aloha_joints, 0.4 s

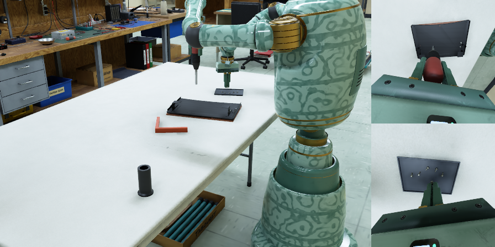R joints 101 41 -125 87 112 -66 114, 520 -279 39, 0 1 -100, 78 63 0, 2. L joints 93 9 -68 77 133 -140 24, 531 29 271, 0 0 -100, -100 9 0, 36. Torso joints 296. Base. Camera -322 1530 648, 48 -79 -38, -86 -51 -2
[1.624, 0.158, -1.193, 1.339, 2.322, -2.438, 0.411, 0.33, 1.757, 0.717, -2.176, 1.520, 1.947, -1.155, 1.986, 0.02, 0.296, 0.000, 0.000, 0.000]

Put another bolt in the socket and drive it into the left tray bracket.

[1.625, 0.143, -1.192, 1.328, 2.316, -2.434, 0.410, 0.24, 1.757, 0.723, -2.173, 1.536, 1.922, -1.147, 1.964, 0.00, 0.296, 0.000, 0.000, 0.000]
